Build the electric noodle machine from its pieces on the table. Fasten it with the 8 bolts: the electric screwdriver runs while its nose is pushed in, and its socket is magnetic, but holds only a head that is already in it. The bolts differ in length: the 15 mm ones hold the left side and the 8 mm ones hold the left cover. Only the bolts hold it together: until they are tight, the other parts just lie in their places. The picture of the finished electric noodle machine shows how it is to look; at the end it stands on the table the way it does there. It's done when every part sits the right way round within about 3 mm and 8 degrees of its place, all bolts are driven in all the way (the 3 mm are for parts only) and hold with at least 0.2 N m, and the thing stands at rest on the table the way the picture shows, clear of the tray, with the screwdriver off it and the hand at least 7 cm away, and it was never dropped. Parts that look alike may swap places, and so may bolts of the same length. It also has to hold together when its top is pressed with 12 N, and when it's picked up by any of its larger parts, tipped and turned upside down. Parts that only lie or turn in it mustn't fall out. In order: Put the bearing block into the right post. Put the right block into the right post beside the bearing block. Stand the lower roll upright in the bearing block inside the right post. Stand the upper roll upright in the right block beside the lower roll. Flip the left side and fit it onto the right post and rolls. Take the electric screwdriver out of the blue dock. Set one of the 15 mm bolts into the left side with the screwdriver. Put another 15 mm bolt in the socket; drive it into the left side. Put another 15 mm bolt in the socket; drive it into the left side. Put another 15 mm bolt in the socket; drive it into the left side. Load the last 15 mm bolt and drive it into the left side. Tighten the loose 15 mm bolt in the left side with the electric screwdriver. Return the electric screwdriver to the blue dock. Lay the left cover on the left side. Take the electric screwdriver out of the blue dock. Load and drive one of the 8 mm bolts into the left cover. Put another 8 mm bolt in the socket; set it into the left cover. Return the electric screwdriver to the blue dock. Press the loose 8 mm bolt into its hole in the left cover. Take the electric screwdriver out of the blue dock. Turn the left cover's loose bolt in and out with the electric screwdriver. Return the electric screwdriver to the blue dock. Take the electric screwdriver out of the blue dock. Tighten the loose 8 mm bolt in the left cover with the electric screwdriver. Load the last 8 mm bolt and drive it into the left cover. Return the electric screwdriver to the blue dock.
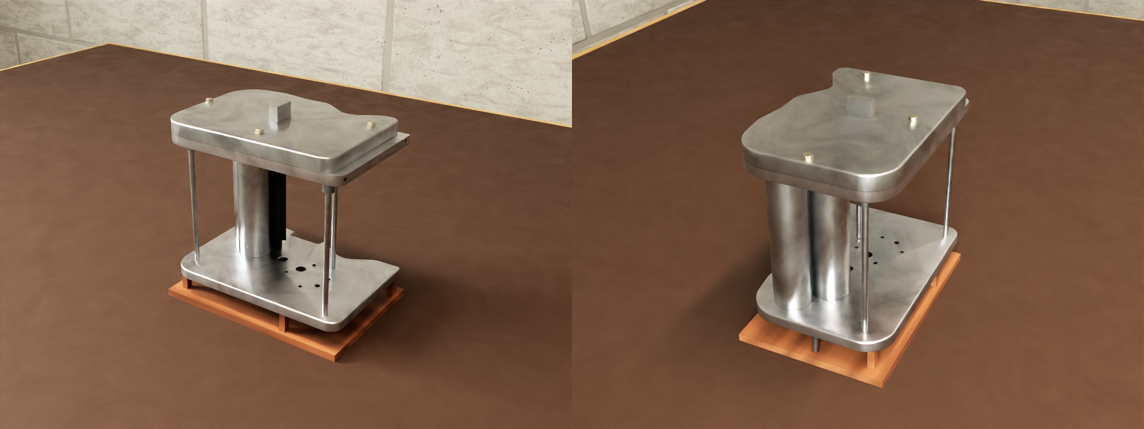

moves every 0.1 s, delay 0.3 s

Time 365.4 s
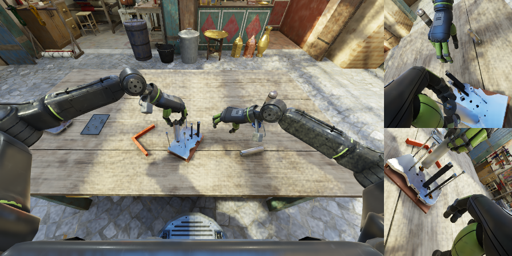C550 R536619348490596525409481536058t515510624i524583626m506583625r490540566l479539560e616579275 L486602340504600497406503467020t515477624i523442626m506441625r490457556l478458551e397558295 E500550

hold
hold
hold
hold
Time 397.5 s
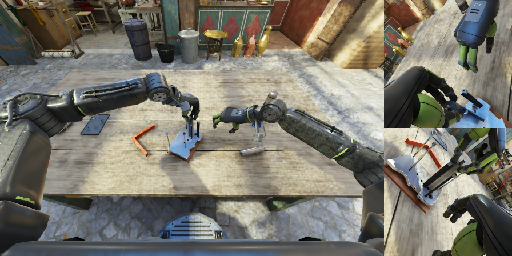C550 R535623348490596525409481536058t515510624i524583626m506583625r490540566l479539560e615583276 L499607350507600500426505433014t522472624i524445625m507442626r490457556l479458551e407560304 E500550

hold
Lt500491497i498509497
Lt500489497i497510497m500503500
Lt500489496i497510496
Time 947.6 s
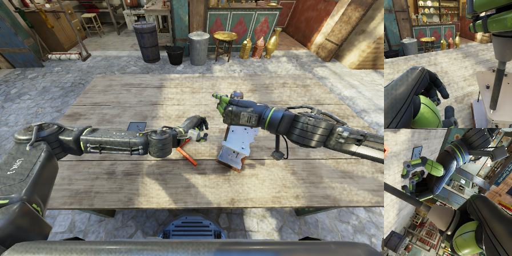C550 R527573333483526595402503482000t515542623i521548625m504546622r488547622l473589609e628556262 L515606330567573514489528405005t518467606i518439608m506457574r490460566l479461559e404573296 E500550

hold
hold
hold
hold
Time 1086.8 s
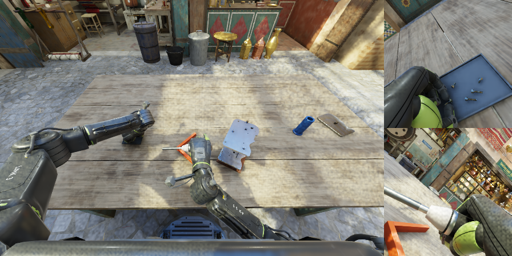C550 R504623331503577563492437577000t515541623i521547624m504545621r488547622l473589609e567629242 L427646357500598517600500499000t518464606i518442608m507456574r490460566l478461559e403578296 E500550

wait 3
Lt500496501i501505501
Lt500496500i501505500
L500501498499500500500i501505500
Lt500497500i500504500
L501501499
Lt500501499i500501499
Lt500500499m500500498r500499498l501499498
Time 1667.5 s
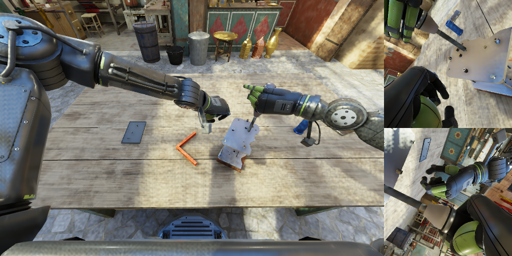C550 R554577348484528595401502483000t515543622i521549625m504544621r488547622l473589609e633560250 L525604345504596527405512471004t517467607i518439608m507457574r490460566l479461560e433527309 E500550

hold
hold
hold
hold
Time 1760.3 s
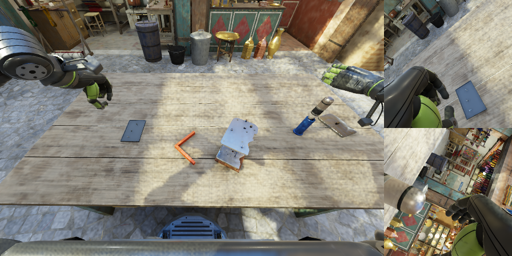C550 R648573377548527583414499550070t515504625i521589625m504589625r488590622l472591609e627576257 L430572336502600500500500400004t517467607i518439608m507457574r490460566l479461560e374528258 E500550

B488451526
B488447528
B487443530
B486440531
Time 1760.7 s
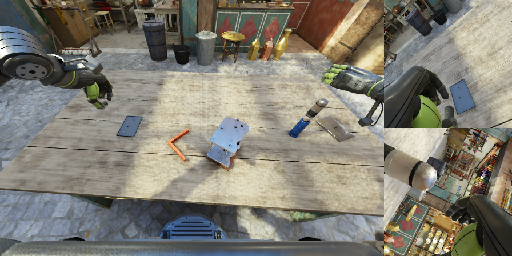C550 R651576379548527584413499550070t515504625i521589625m504589625r488590622l472591609e632578259 L432575337502600500500500400004t517467607i518439608m507457574r490460566l479461560e379530257 E500550

B486437532
B485435534
B485434535
B485433535
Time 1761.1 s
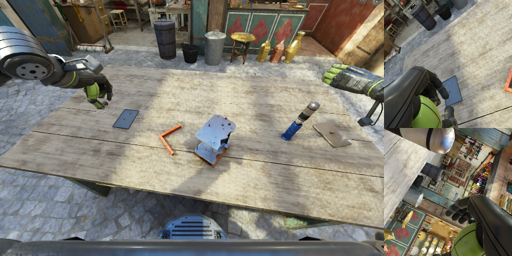C550 R650573379548527584413499550070t515504625i521589625m504589625r488590622l472591609e628576258 L431572337502600500500500400004t517467607i518439608m507457574r490460566l479461560e375528259 E500550

B485433535
B485433535
B485434534
B485436533
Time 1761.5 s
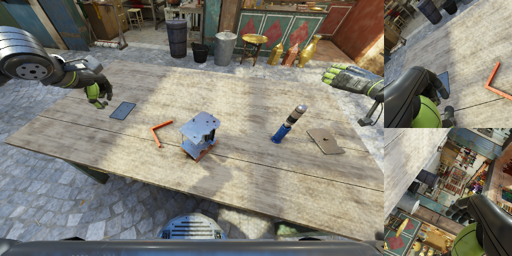C550 R655577378548527584413499550070t515504625i521589625m504589625r488590622l472591609e634580257 L436576336501600500500500400004t517467607i518439608m507457574r490460566l479461560e380532258 E500550

B486440532
B487443530
B488446528
B488450526
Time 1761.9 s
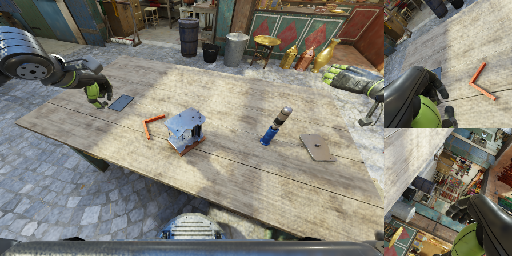C549 R649574382547527584413499549070t515504625i521589625m504589625r488590622l472591609e628577261 L431573338501600500501500400004t517467607i518439608m507457574r490460566l479461560e375529260 E500550

B489455524
B491460521
B492466518
B493472515
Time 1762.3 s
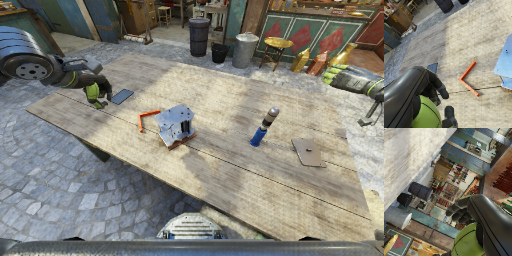C550 R652575378548527583414499550070t515504625i521589625m504589625r488590622l472591609e630577257 L433573337501600500500500400004t517467607i518439608m507457574r490460566l479461560e376529259 E500550

B494478511
B496484508
B498490505
hold
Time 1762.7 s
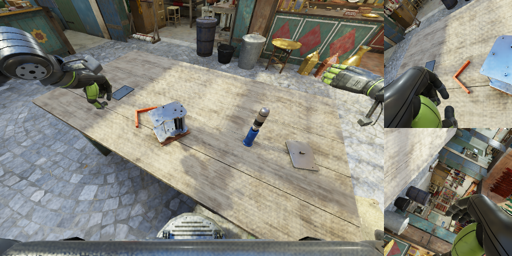C550 R649577377548527583413499550070t515504625i521589625m504589625r488590622l472591609e626579257 L430575336501600500500500400004t517467607i518439608m507457574r490460566l479461560e373531258 E500550

hold
hold
hold
hold
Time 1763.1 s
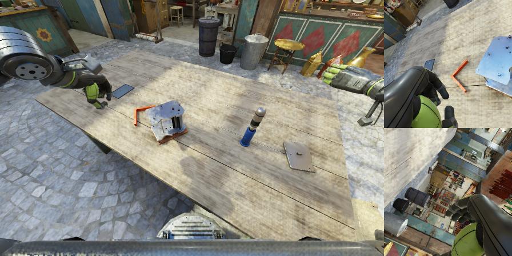C550 R648576378549527583414499551070t515504625i521589625m504589625r488590622l472591609e626578258 L429574338501600500499500400004t517467607i518439608m507457574r490460566l479461560e372530261 E500550

hold
hold
hold
hold
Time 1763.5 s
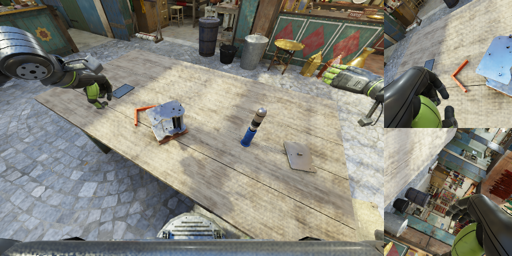C550 R649575378549527583414499551070t515504625i521589625m504589625r488590622l472591609e627578257 L430574338501600500499500400004t517467607i518439608m507457574r490460566l479461560e373530260 E500550

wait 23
Ri499501500m500499500
Rt500496500i498505500m500487497r500493499l501499500
Rt500490500i496511500m501465480r500472490l503481502
Rt500486499i495514499m502459462r501453467l506457490
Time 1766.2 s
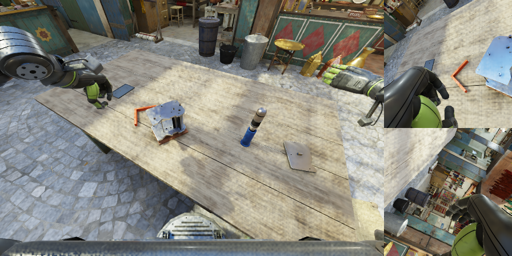C550 R649576378549527583414499551070t515504625i521589625m504589625r488590622l472591609e626578257 L430574338501600500499500400004t517467607i518439608m507457574r490460566l479461560e373530260 E500550

Rt500488498i496510498m502470458r502460452l507450464
Rr502482459l503469452
Rr501497477l501492463
Ri500503499m500499494l500501486
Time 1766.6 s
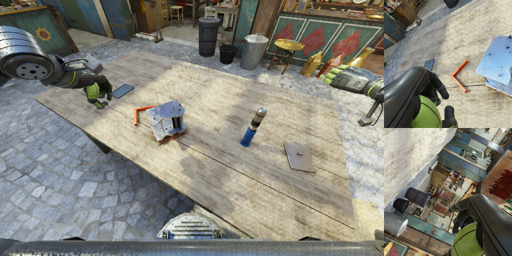C550 R649576378549527583414499551069t515492624i516603625m505549597r489550600l477558606e626578257 L430574338501600500499500400004t517467607i518439608m507457574r490460566l479461560e373530260 E500550

Rm500501496r500499497
Rm500501497r500500498l500500498
Rl500501497
Rt501500500l500501498
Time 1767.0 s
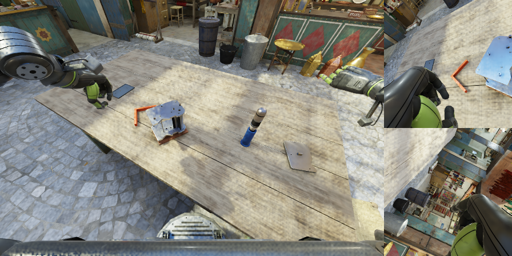C550 R649576378549527583414499551070t514488623i515604624m506543576r490540568l479538562e626578257 L430574338501600500499500400004t517467607i518439608m507457574r490460566l479461560e373530260 E500550

hold
R499499498499500500500t501514502i500493502
R497502494497499501500t500517499i500489502
R495506488493498503500t500516496i500489501
R493512481488497505500t500512489i500488495
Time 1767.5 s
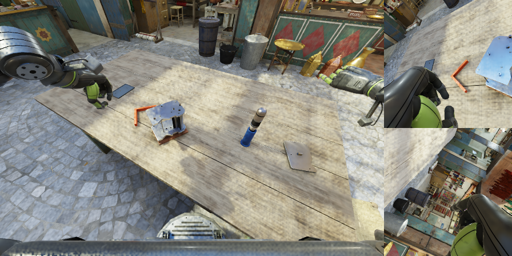C550 R649576378549527583414499551072t515488623i515606624m506544575r490541566l478539560e626578257 L430574338501600500499500400004t517467607i518439608m507457574r490460566l479461560e373530260 E500550

R490518475483496507500t501511485i500490491
R487524470479494509500t501511488i501487483
R486529468476493510500t501511492i501489486
R486532468475493510500t500503497i501490492
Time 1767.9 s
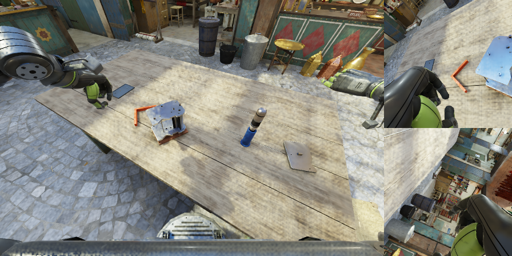C550 R647579373545537581412501548045t516508619i515591625m506544575r490541566l478539560e628575254 L430574338501600500499500400004t517467607i518439608m507457574r490460566l479461560e373530260 E500550

R487532468475494510500t500503499i499501501
R487530468475494510500t500508498i500497499m500500498r500500499l500500499
R486529468475493510500t501516496i502490495m500500497r500500497l501500497
R485531469474493510500t502520493i503482491m500500497
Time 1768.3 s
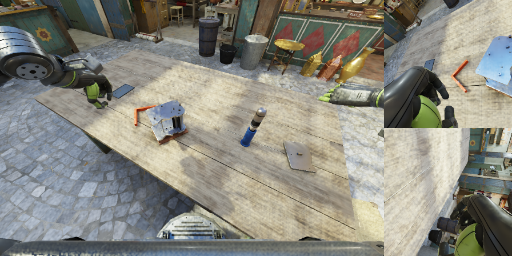C550 R641593360531567567408503539024t517520607i516575608m506544575r490541566l478539560e630571251 L430574338501600500499500400004t517467607i518439608m507457574r490460566l479461560e373530261 E500550

R486532470474493510500t502514495m500500497r500500497l501501497
R485533471475493510500t499489504i499506504m500500502r500500502l500500502
R486533471476494510500i498510505m500500502r500500502l500500502
R488530473478495508500i498510505m500500503
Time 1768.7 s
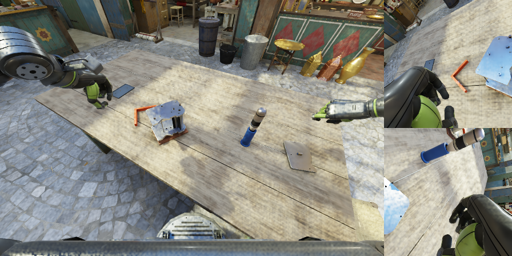C550 R635607345514591540404502529006t518534603i518565604m506544572r490540563l479539557e629571253 L430574338501600500499500400004t517467607i518439608m507457574r490460566l479461560e373530261 E500550

R491524477482495507500r500500502l500500501
R493516483487496505500t500498500m500500501
R494509489492498503500r500500501
hold
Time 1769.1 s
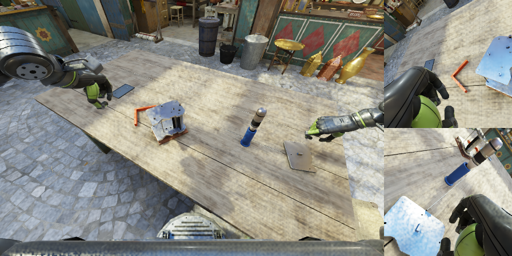C550 R629622332499600507402497520017t517525607i517570607m506544573r490540565l479539559e626576260 L430574338501600500499500400004t517467607i518439608m507457574r490460566l479461560e373530260 E500550

R498500498499500500500
hold
R499498499
hold
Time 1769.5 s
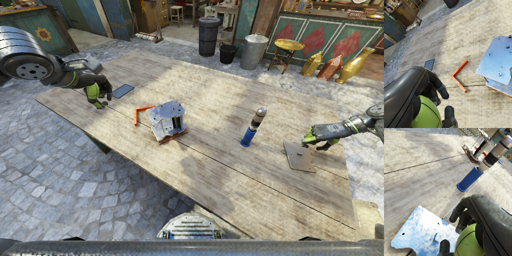C550 R627627326493600493402495517019t517523607i517571608m506544574r490540566l479539559e624578263 L430574338501600500499500400004t517467607i518439608m507457574r490460566l479461560e373530260 E500550

hold
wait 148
R499501499
R498505500
R497510501
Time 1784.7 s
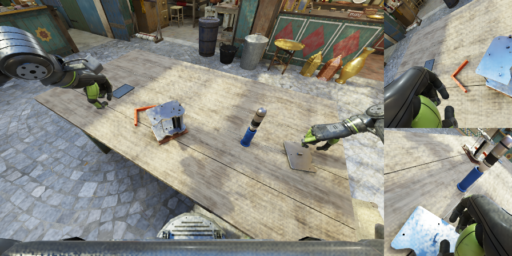C550 R626627326494600493402495517019t517523607i517571608m506544574r490540566l479539559e624578263 L430574338501600500499500400004t517467607i518439608m507457574r490460566l479461560e373530260 E500550

R496515502500501500500
R496519503
R496521503
R497519502
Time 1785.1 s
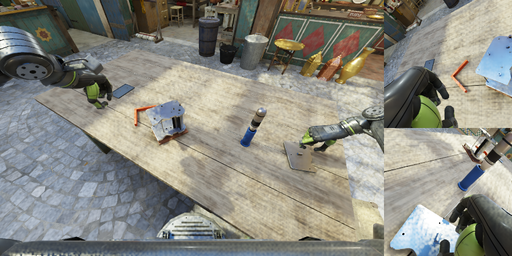C550 R626630327493600493402495517019t517523607i517571608m506544574r490540566l479539559e624579264 L430574338501600500499500400004t517467607i518439608m507457574r490460566l479461560e373530261 E500550

R499515500
R499511499
R499509499
R499506499
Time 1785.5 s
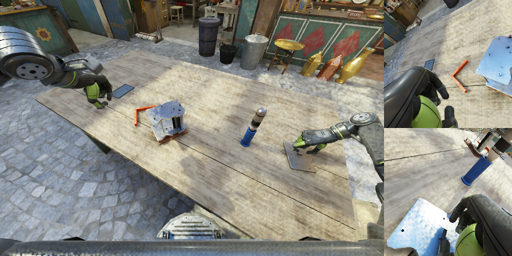C550 R624639328493600493402495518019t517523607i517571608m506544574r490540566l479539559e621582266 L430574338501600500499500400004t517467607i518439608m507457574r490460566l479461560e373530260 E500550

R500504500
R500502500
hold
Rt500502500i500498500
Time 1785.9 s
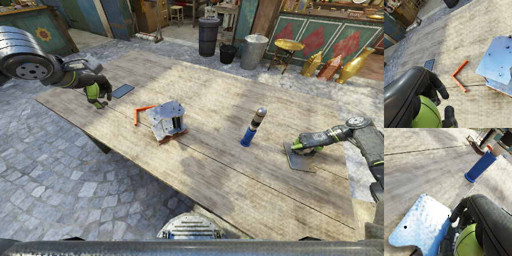C550 R624643328493600493402495518019t517523607i517571608m506544574r490540566l479539559e620584267 L430574338501600500499500400004t517467607i518439608m507457574r490460566l479461560e373530260 E500550

Rt501505500i501495500
hold
Ri500495500
Rt500502500i500495500
Ri501495500
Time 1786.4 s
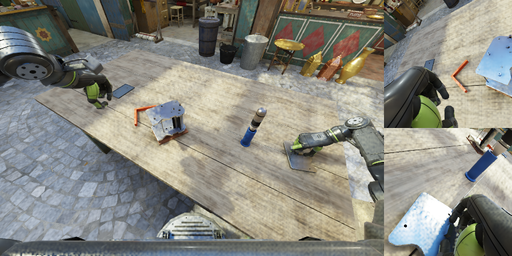C550 R625643328494600493402495518017t517525606i517569608m506544574r490540566l479539559e620584267 L430574338501600500499500400004t517467607i518439608m507457574r490460566l479461560e373530260 E500550

Rt500502500i501495500
Rt500503500i501495500
Rt500504500i499500500
R500498499t500504500
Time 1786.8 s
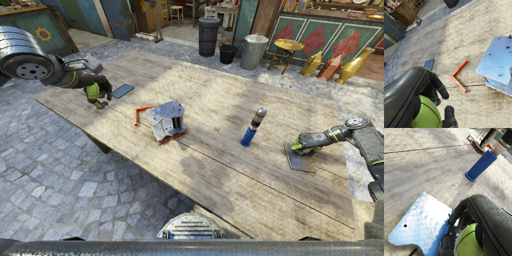C550 R625643328494600493402495518010t518528606i518563608m506544574r490540566l479539559e620584267 L430574338501600500499500400004t517467607i518439608m507457574r490460566l479461560e373530260 E500550

Rt500500499i500497499
Rt500502498i501494497m500500498r500500498l500500498
Rt500503498i501493497m500500497r500500497l501500497
Rt501505498i501494497m500500497r500500497
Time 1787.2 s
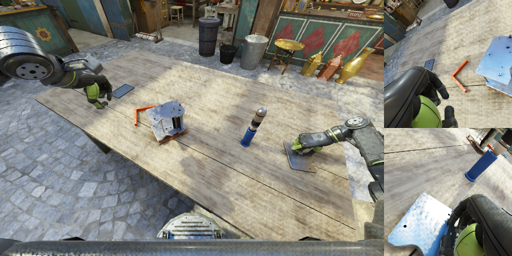C550 R625643328494600493402495518006t517531607i518562608m506544574r490540566l479539559e620584267 L430574338501600500499500400004t517467607i518439608m507457574r490460566l479461560e373530260 E500550

Ri501494498m500500497r500500497l501501497
Rm500500497r500500497
Rm500500497r500500497l500501498
Rm500500497r500500497l500500498
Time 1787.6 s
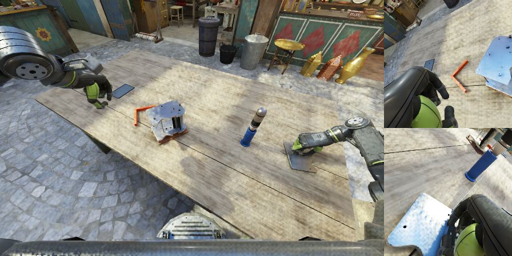C550 R625643328494600493402495518006t517531606i518560608m506544571r490540563l479539557e620584267 L430574338501600500499500400004t517467607i518439608m507457574r490460566l479461560e373530260 E500550

Rm500500497l500500498
Rm500500497r500501497l500501498
Rm500500497l500501498
hold
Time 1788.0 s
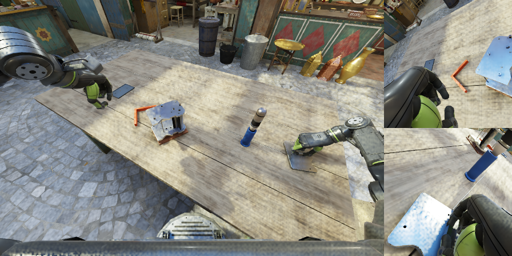C550 R625643328494600493402495518005t518532607i518560608m506544567r490540560l479540554e620584267 L430574338501600500499500400004t517467607i518439608m507457574r490460566l479461560e373530260 E500550

R499499499m500501498r499501499l500501499
hold
Rr500501499
Rr500501499
hold
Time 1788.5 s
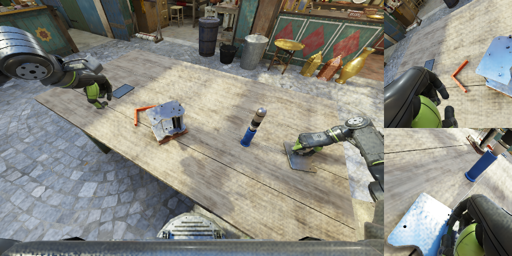C550 R625643328493600493402495518006t518532607i518560608m506545563r490542557l478542551e620584267 L430574338501600500499500400004t517467607i518439608m507457574r490460566l479461560e373530260 E500550

Rt500504497
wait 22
Rt499504498
hold
hold
hold
hold
hold
hold
hold
hold
hold
hold
hold
hold
hold
hold
hold
hold
hold
R499498499 L500501502500501498500
R500497499 L500503506500501496500
R500493499 L500507513499502493500
R499489499 L500512518498503490500
R499484498e506492494 L501516524498505486500
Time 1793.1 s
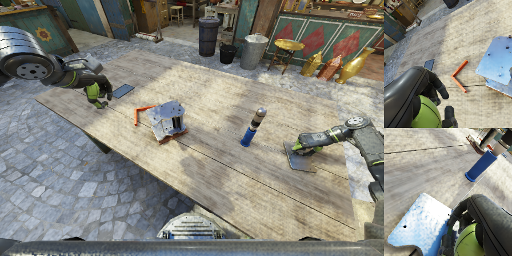C550 R624643328493600493402495518006t517532607i518560608m506545563r490543556l478542551e620584267 L430574338502600500499500400004t517467607i518439608m507457574r490460566l479461560e373530261 E500550

R499478498 L502519528498505484500
R500470499500501500500 L501521531498505483500
R498466500 L499522533498505482500
R496462499500502500500 L498522533497505482500
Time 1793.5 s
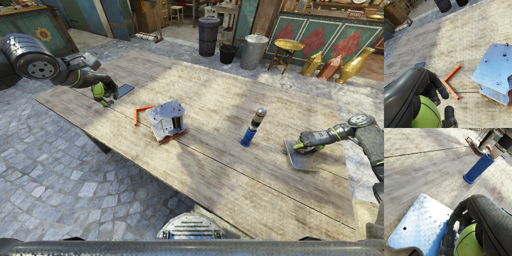C550 R624640328493600493402495518006t517532607i518560609m506545563r490543556l478542551e621583266 L431579346516599497494498400004t517467607i518439608m507457574r490460566l479461560e373533263 E500550

R494459498500503500500 L500521531497505483500
R492455496500503500500 L502519528497505484500
R491452495500504500500 L502516525498504486500
R490452494500506500500 L503512518498503490500
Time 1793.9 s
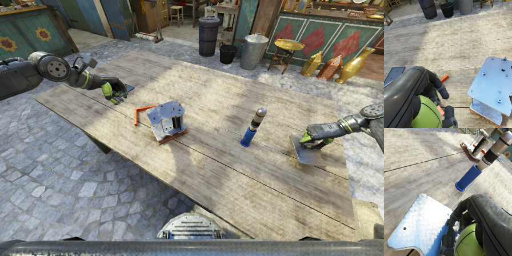C550 R624626328494600493402495520006t517532607i518560609m506545563r490543556l478542551e624578263 L432589360540591490485496401004t517467607i518439608m507457574r490460566l479461560e376538272 E500550

R489452494500506501500 L503507512499501493500
R487452495500506501500e506483494 L502503505500500496500e505503507
R485453496500506500500
R480456497500506500500 L499499499
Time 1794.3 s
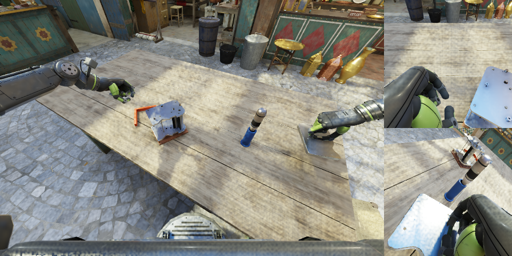C550 R620607326494600494404496526006t517532607i518560609m506545563r490543556l478542551e628571257 L434596370556581483478495403004t517467607i518439608m507457574r490460566l479461560e382547282 E500550

R475460498500507501500
R469462500500508501500
R465465502500508500500
R462470504500508500500 L499499499
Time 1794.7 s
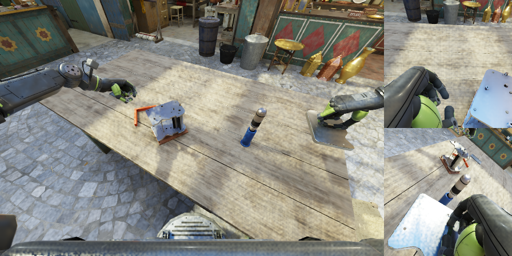C550 R614588325493600494406496535006t517532607i518560609m506545563r490543556l478542551e630565255 L435597372559579483478495403004t517467607i518439608m507457574r490460566l479461560e383548284 E500550

R461475505500508500500
R459482507500508500500
R457488509500508501500
R454493512500508501500
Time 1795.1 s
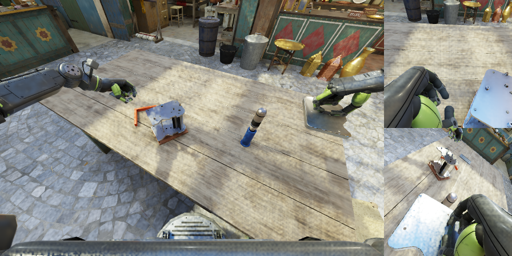C550 R598572327492600495412496547006t517532607i518560609m506545563r490543556l478542551e629564259 L435597372559579483478495403004t517467607i518439608m507457574r490460566l479461560e383548284 E500550

R452496514500508500500
R452498514500507500500
R454498513500507501500
R455499514501507501500
